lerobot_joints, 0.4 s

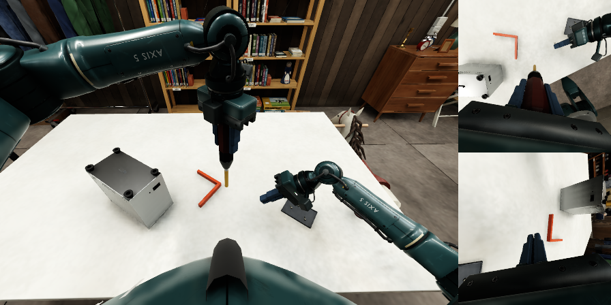R joints 23 41 -37 98 -93 67 33, 431 -120 120, 4 74 -67, 12 67 74, 2. L joints 101 15 -83 94 -79 99 38, 418 4 371, 0 1 -100, -68 -74 -1, 34. Torso joints 458. Base. Camera 112 -1 631, 73 -1 -69, -1 -100 0
{"right_j1.pos": 23.5, "right_j2.pos": 41.1, "right_j3.pos": -36.8, "right_j4.pos": 98.1, "right_j5.pos": -93.4, "right_j6.pos": 66.7, "right_j7.pos": 33.2, "right_grip.pos": 2, "left_j1.pos": 100.5, "left_j2.pos": 15.2, "left_j3.pos": -83.2, "left_j4.pos": 94.3, "left_j5.pos": -79.0, "left_j6.pos": 98.7, "left_j7.pos": 37.7, "left_grip.pos": 31, "t1.pos": 457.7, "forward.pos": 0.0, "left.pos": 0.0, "turn_left.pos": 0.0}

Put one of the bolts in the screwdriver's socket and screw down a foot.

{"right_j1.pos": 20.8, "right_j2.pos": 37.7, "right_j3.pos": -34.7, "right_j4.pos": 97.6, "right_j5.pos": -87.2, "right_j6.pos": 63.3, "right_j7.pos": 1.2, "right_grip.pos": 0, "left_j1.pos": 100.7, "left_j2.pos": 15.1, "left_j3.pos": -83.2, "left_j4.pos": 94.2, "left_j5.pos": -78.9, "left_j6.pos": 98.8, "left_j7.pos": 37.7, "left_grip.pos": 0, "t1.pos": 457.9, "forward.pos": 0.0, "left.pos": -0.2, "turn_left.pos": 0.0}
